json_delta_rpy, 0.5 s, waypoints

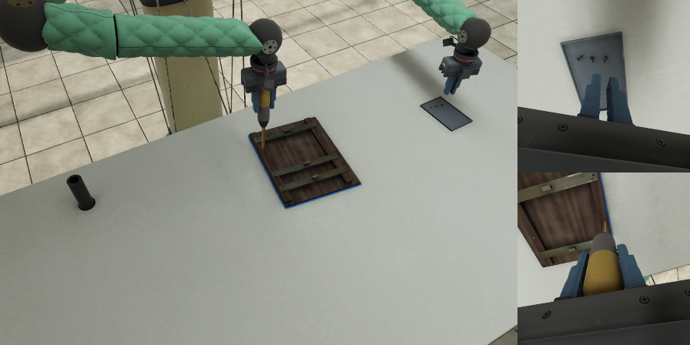R 649 -34 208, 0 -1 -100, -13 -99 1, 35. L 745 620 78, 0 -1 -100, 37 93 -1, 10. Base. Camera 1433 -460 966, -58 30 -76, 47 88 -1

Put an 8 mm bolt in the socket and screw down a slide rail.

{"right": {"position": {"x": 0.3, "y": -0.4, "z": -5.2}, "rotation": {"roll": 0.1, "pitch": 0.0, "yaw": 0.0}, "grip": 0.23}, "left": {"position": {"x": 0.2, "y": 0.0, "z": -0.2}}}
